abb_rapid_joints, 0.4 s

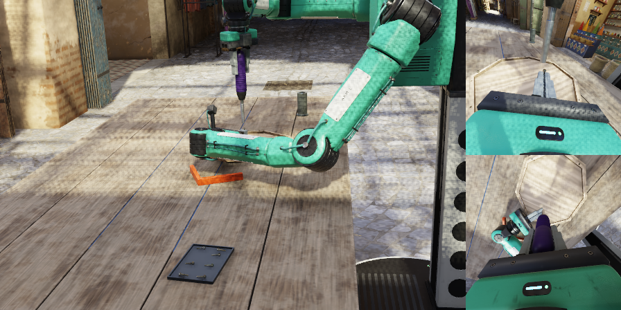R joints 90 22 -83 100 -89 97 -57, 548 -29 276, 0 0 -100, -71 -71 0, 33. L joints 34 13 -38 66 112 -90 88, 548 -14 74, -45 -88 -12, -89 46 0, 2. Torso joints 643. Base. Camera 268 1773 589, 17 -94 -31, -99 -16 -5
T_ROB_R: MoveAbsJ [89.9,22.3,-83.4,100.3,-88.9,96.6,-56.9], vmax, fine, tool0;
T_ROB_R: g_MoveTo 33.4;
T_ROB_L: MoveAbsJ [34.3,12.9,-37.6,66.0,112.3,-90.1,88.4], vmax, fine, tool0;
T_ROB_L: g_MoveTo 1.7;
Set_torso [643.3];
Set_base [0.0,0.0,0.0];

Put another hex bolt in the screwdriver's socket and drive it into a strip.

T_ROB_R: MoveAbsJ [89.6,22.2,-83.5,100.5,-89.2,96.4,-56.5], vmax, fine, tool0;
T_ROB_R: g_MoveTo 23.4;
T_ROB_L: MoveAbsJ [34.3,12.9,-37.6,65.9,112.3,-90.1,88.2], vmax, fine, tool0;
T_ROB_L: g_MoveTo 0.4;
